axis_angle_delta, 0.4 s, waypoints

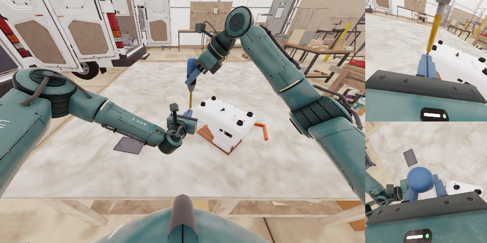R 569 -30 368, 24 56 -79, 92 -39 0, 36. L 558 -30 222, 93 -34 -13, -34 -94 0, 2. Base. Head 0 40. Camera 115 0 542, 77 0 -64, 0 -100 0

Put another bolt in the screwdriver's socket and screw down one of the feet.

right position: 0.0 0.0 0.1; gripper: 2.6
left position: 0.0 -0.1 0.5; gripper: 0.0
base: 0.0 0.0 0.0
